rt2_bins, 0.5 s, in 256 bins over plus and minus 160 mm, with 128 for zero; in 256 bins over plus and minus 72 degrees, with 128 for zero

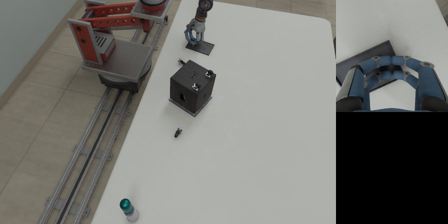R 606 -204 9, -18 -15 -97, -84 53 7, 0, tips 18 -7 130, 18 6 130, -18 9 131, -18 -9 131. Base. Camera 799 -1332 1001, -16 52 -84, 96 29 0

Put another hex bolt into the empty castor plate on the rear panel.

0 127 119 163 130 127 103 255 128 128 128 128 128 128 128 128 128 128 128 127 128 128 128
